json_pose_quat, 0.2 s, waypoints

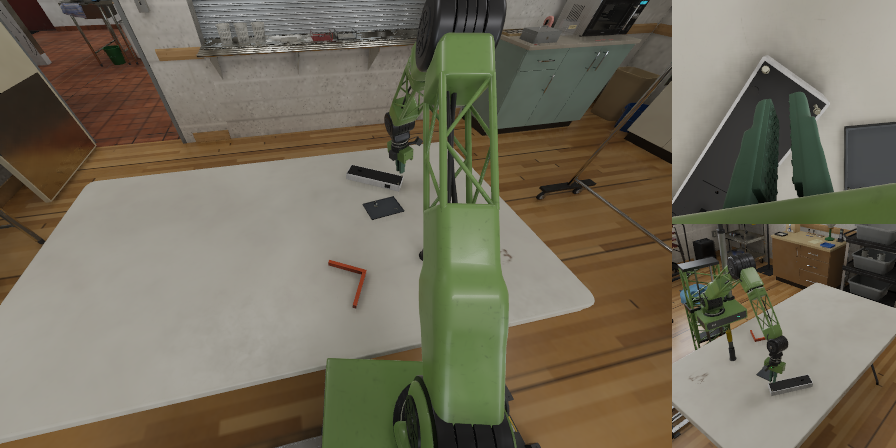R 943 -55 74, 6 -21 -98, -87 -50 5, 11. Base. Head 2 48. Camera 19 197 747, 67 2 -74, 3 -100 0
{"arm": {"position": [0.943, -0.055, 0.074], "rotation": [0.076, 0.861, -0.496, 0.080], "gripper": 0.011}, "base": [0.000, 0.000, 0.000], "head": [0.034, 0.836]}

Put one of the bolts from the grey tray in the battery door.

{"arm": {"position": [0.929, -0.044, 0.080], "rotation": [0.131, 0.905, -0.399, 0.066], "gripper": 0.016}}
